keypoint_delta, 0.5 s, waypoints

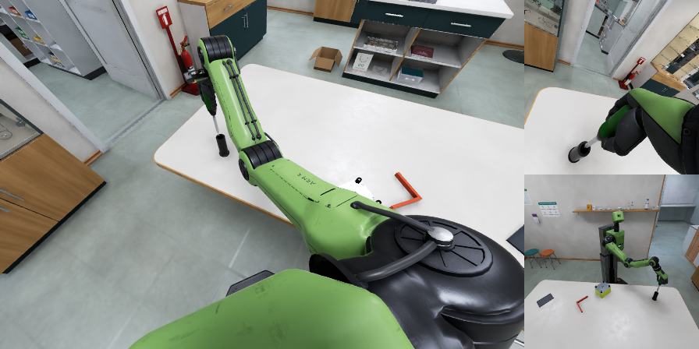R -178 411 573, 1 100 -1, -55 1 84, 28, tips 15 25 124, 24 68 125, 6 67 125, -11 43 55. Base. Head -22 56. Camera 1435, 0 83 56, 100 0 0

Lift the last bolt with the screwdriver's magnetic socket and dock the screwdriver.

R501554503495499511511500486t503531489i498483494m499487494 B500500500 E500499
